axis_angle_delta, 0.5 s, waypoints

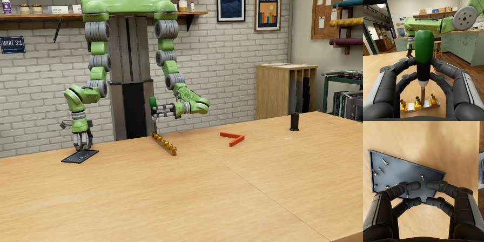R 485 -358 780, 2 5 -100, -94 34 0, 8, tips 18 -12 131, 18 12 131, -18 12 131, -18 -12 131. L 429 -5 902, -7 -100 -1, -99 7 -13, 22, tips 18 19 145, 18 -19 145, -18 -19 145, -18 19 145. Base. Camera 1921 -415 1242, -91 34 -25, 36 93 -5

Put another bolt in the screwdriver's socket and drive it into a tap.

right position: 0.0 0.0 0.0; gripper: 0.8; thumb: 0.0 0.0 0.0; index: 0.0 0.0 0.0; middle: 0.0 0.0 0.0; ring: 0.0 0.0 0.0
left position: 0.2 -0.1 -0.1; gripper: 0.7; thumb: 0.0 -3.0 -1.6; index: -0.1 4.3 -2.8; middle: -0.1 4.4 -2.7; ring: -0.1 -4.5 -3.0
base: 0.0 0.0 0.0
